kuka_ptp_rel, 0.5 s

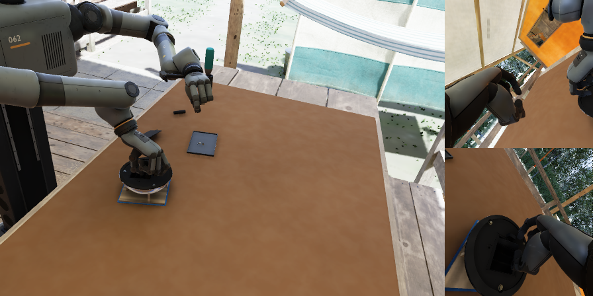R joints 87 45 -91 104 -135 70 -107, 548 -27 832, 13 -24 -96, 97 25 7, 13, tips 17 27 108, 26 69 108, 6 44 74, -13 40 66. L joints 23 76 -36 123 36 -9 32, 598 148 984, 53 -39 -75, -51 56 -65, 1, tips 17 -34 108, 25 -59 109, 6 -44 75, -13 -40 67. Torso joints 584. Base. Camera 1069 -657 1478, -36 76 -55, 87 49 10

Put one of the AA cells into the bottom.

R: PTP_REL {A1 0.62, A2 1.45, A3 0.34, A4 0.49, A5 1.07, A6 -0.32, A7 -1.11}
R: GRIP(10.8)
R: SET_index({index_x 0.1, index_y -1.9, index_z 0.4})
R: SET_ring({ring_x 0.1, ring_y -0.2, ring_z 0.9})
L: PTP_REL {A1 -0.01, A2 0.04, A3 -0.01, A4 -0.02, A5 0.03, A6 0.06, A7 0.00}
L: GRIP(1.0)
